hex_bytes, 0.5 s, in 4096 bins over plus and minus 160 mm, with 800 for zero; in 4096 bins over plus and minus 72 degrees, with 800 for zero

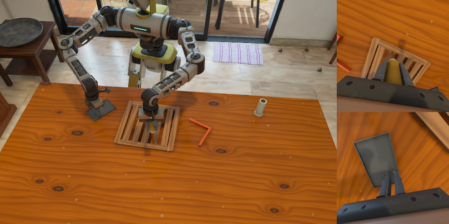R -394 1132 949, 0 100 0, 65 0 -76, 10. L -77 1023 756, 0 100 -3, -100 0 -3, 31. Base. Camera 1171, 0 77 64, 100 0 0

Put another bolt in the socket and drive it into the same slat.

800800800800800800E877F07F5854800800800CE7800800800
